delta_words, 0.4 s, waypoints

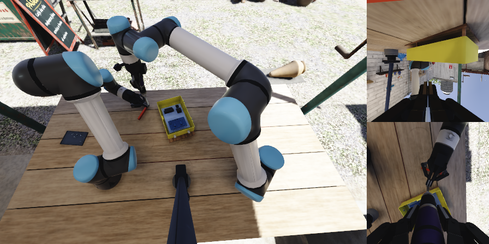R -226 528 535, 0 100 0, 9 0 100, 44. L -246 719 545, 89 16 -44, 44 0 90, 2. Camera 847, 0 87 50, 100 0 0

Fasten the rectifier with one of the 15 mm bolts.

R up 1 tipaway 0 close 9 L right 0 tipaway 0 open 19
